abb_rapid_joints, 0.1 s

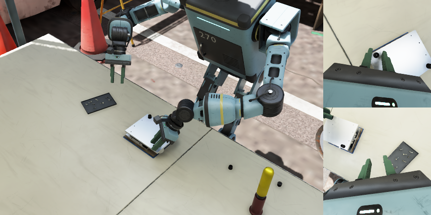R joints 57 56 -32 121 -120 74 11, 508 -257 145, 46 33 -82, 57 -82 0, 35. L joints 97 31 -90 85 -118 46 22, 630 84 64, 44 -37 -82, -65 -76 0, 27. Torso joints 418. Base. Camera 1339 746 1136, -56 -49 -67, -66 75 0
T_ROB_R: MoveAbsJ [56.8,55.9,-32.0,121.4,-119.6,73.8,11.1], vmax, fine, tool0;
T_ROB_R: g_MoveTo 34.5;
T_ROB_L: MoveAbsJ [97.3,30.5,-90.2,85.5,-117.9,46.4,22.3], vmax, fine, tool0;
T_ROB_L: g_MoveTo 27.1;
Set_torso [418.3];
Set_base [0.0,0.0,0.0];

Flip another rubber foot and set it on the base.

T_ROB_L: MoveAbsJ [98.8,31.9,-89.5,87.6,-116.2,48.2,21.5], vmax, fine, tool0;
T_ROB_L: g_MoveTo 30.1;
